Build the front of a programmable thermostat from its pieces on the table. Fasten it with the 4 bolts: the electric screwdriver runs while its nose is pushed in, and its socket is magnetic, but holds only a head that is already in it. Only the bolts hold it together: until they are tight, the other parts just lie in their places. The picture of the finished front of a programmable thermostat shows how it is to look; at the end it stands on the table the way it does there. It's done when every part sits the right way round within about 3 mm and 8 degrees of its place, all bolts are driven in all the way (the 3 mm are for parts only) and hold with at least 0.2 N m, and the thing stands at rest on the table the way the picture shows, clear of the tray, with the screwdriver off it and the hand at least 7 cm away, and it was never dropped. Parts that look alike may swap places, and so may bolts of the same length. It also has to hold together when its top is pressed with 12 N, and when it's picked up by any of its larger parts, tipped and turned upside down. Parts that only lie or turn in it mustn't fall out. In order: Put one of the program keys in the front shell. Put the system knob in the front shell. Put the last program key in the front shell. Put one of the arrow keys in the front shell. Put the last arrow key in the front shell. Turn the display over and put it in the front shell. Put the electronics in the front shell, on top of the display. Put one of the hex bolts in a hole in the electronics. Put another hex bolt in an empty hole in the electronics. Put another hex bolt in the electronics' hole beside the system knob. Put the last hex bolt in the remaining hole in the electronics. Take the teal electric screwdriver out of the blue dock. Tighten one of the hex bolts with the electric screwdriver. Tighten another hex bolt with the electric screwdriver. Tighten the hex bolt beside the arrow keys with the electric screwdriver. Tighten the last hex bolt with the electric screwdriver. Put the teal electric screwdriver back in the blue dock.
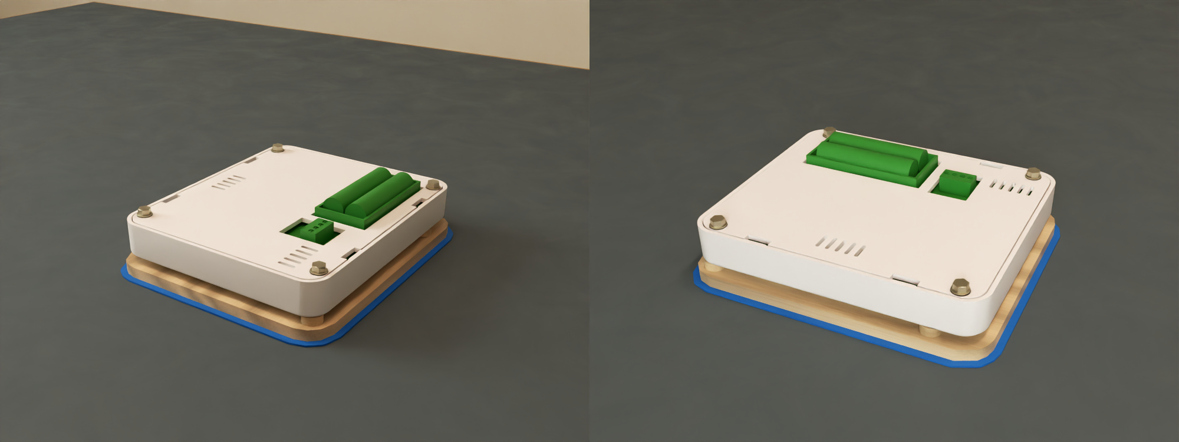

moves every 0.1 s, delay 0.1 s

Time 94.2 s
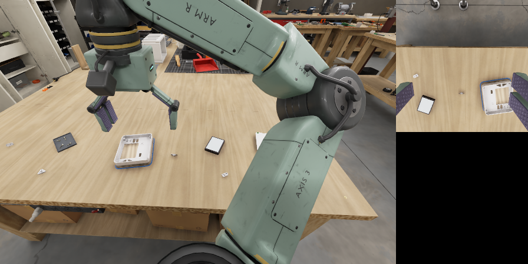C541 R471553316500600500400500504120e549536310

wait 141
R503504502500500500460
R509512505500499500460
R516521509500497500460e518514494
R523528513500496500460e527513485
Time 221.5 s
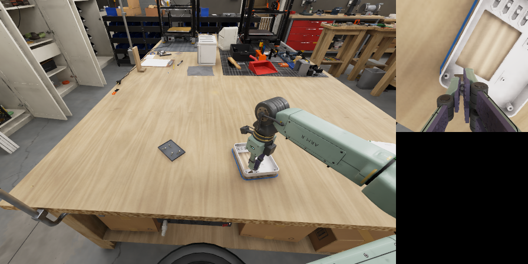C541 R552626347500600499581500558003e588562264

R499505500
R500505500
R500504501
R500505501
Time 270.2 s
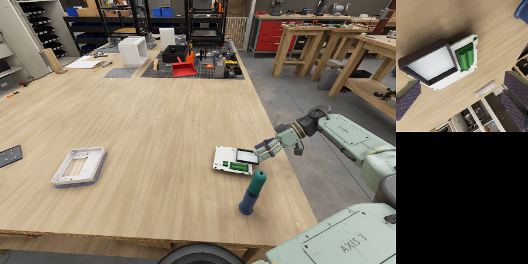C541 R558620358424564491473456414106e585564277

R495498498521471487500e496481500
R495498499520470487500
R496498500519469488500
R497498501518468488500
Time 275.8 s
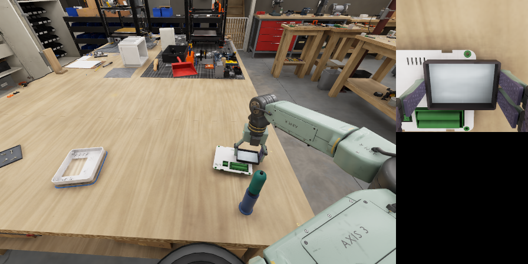C542 R554633365499600498598500479093e582558281

R486474498500496500500
R469477498500491500500
R456485497500487500500
R449493496500485501500
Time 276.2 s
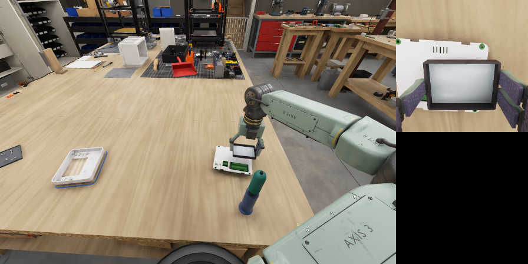C542 R545623364500600499599500487093e580553281

R449499496500485501500e492502518
R450500496500485500500
R449500496500485500500
R450499497500485501500
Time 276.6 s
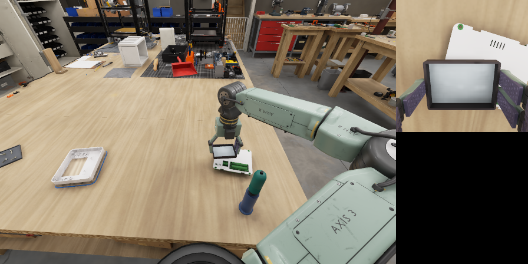C542 R523622362500600499600500510093e576552288

R449500497500485501500
R448500497500484501500
R448500497500485500500
R449499497500485500500
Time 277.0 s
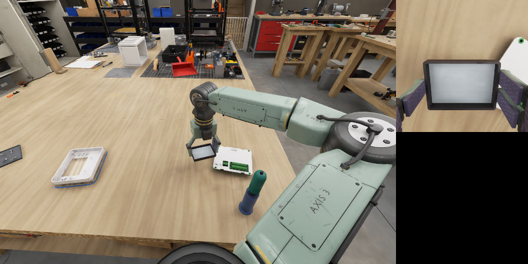C542 R501622361500600499595500532093e569551299

R450499498500485500500
R449499498500485501500
R449500497500485501500
R450501498500485501500
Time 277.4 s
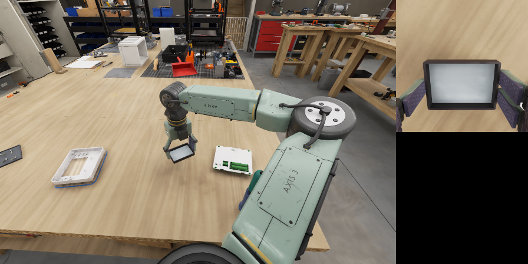C542 R479621359500600499585500552093e558551312

R449501498500485501500
R450500497500485501500
R449500496501485500500
R449501496501485500500
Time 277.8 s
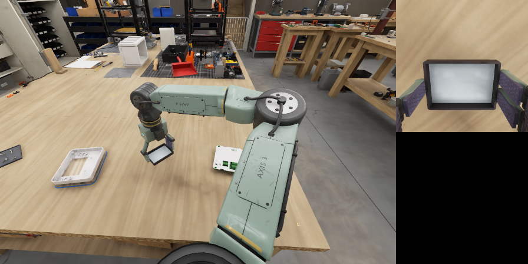C542 R458621358500600498571501570093e543553323

R449501497500485501500
R448501496500484501500
R448500496500484501500
R447499496501485501500
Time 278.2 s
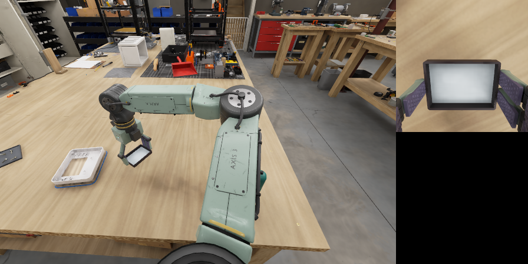C542 R436622356501600498553501585093e525555331

R447498497501485501500
R448498497501485500500
R449498497500485500500
R450499497500485501500
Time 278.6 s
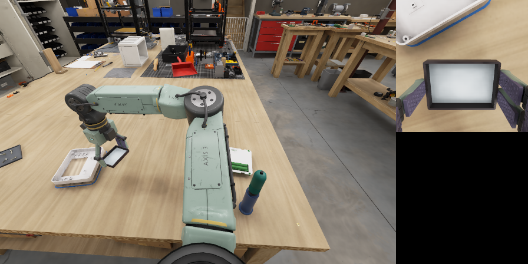C542 R413621355501600499533501595093e504557335

R450500497501485501500
R449501497501485501500
R449501497501485501500
R449500497500485501500
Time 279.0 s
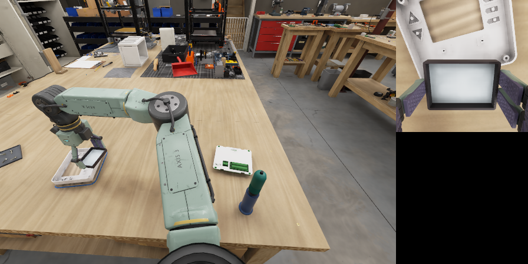C541 R392622353501600498511501599093e482560334

R454502497501486501500
R459505498501487501500
R470511499501491501500
R483516500501495501500
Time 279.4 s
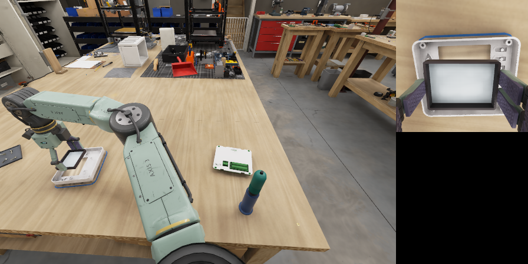C541 R373623352501600498490502600093e461564328

R493513500
hold
hold
hold
